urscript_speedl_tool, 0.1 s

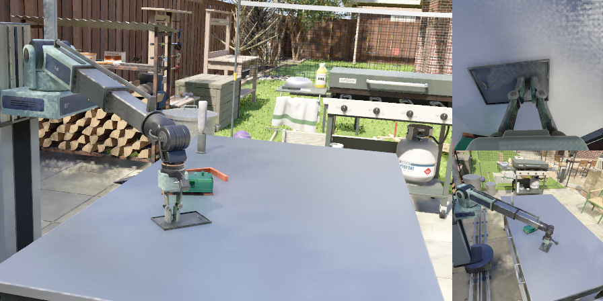R -123 535 1440, 2 100 0, -89 1 -45, 11. Base. Camera 555, 1 23 97, 100 -5 0

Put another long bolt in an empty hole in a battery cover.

speedl(in_tool([0.000, 0.000, 0.000, 0.00, 0.00, 0.00]), a=5)
rq_move(226)
set_base([0.000, 0.000, 0.00])
